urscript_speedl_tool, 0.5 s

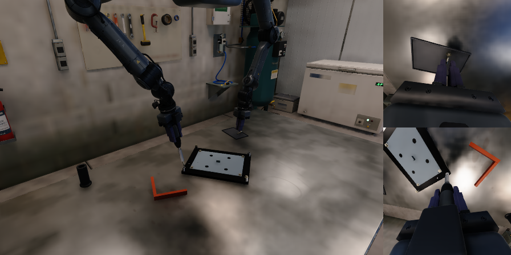R -71 412 842, 19 98 9, -59 19 -79, 32. L 289 567 1270, -11 99 -6, 54 1 -84, 11. Base. Camera 608, 0 40 92, 100 1 0

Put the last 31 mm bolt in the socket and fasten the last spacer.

speedl(in_tool([-0.006, 0.004, 0.018, 0.00, 0.00, 0.00]), a=5) # right
rq_move(196) # right
speedl(in_tool([0.002, -0.002, 0.031, 0.00, 0.00, 0.00]), a=5) # left
rq_move(226) # left
set_base([0.000, 0.000, 0.000])
